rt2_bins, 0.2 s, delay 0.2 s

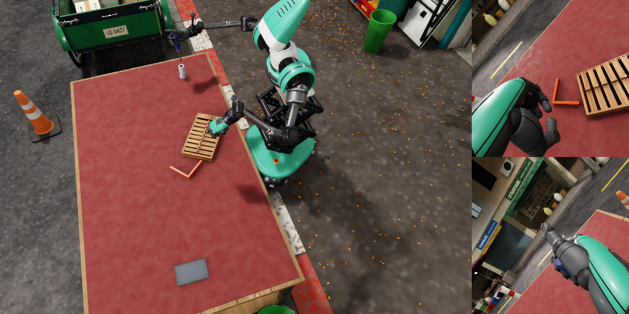R 612 -372 319, 49 87 2, 87 -49 -3, 0, tips 66 95 80, 22 50 84, 5 46 83, -12 43 77, -30 53 80. L 541 349 262, 0 0 -100, -96 27 0, 2, tips 18 -35 106, 19 -59 108, 7 -43 74, -10 -40 66, -21 -39 59. Base. Camera 749 1372 1579, -16 -54 -83, -95 30 -2

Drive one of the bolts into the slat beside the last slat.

0 127 128 138 128 128 128 255 128 128 128 128 128 128 128 128 128 128 128 128 128 128 128 128 128 128 128 128 128 251 128 128 128 128 128 128 128 128 128 128 128 128 128 128 128 128 128 128
